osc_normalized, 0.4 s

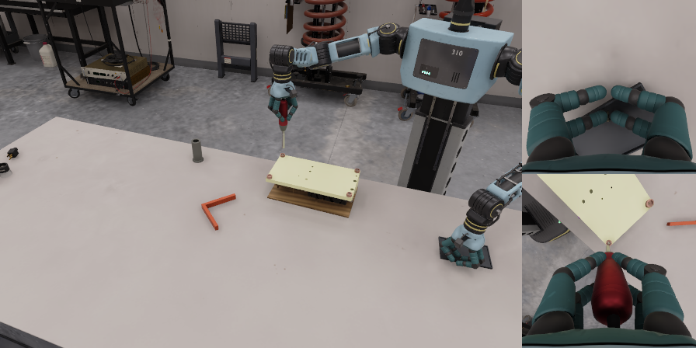R 542 -385 268, 1 7 -100, 91 -42 -1, 6, tips 20 -11 129, 19 11 130, -19 6 127, -19 -7 127. L 553 309 -1, 18 -3 -98, -18 -98 0, 4, tips 19 10 109, 19 -11 109, -19 -9 109, -19 10 109. Base. Camera 1558 374 929, -62 -52 -59, -65 76 0

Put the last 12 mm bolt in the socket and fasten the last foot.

[0.001, -0.002, -0.002, 0.000, 0.000, 0.000, 1.00, 0.000, 0.000, 0.000, 0.000, -0.007, -0.003, 0.000, 0.000, 0.000, 0.000, 0.000, 0.000, 0.002, -0.002, -0.001, 0.000, 0.000, 0.000, 0.97, 0.000, -0.020, -0.007, 0.000, 0.010, 0.000, 0.000, 0.003, 0.005, 0.000, -0.008, 0.005, 0.000, 0.000, 0.000]
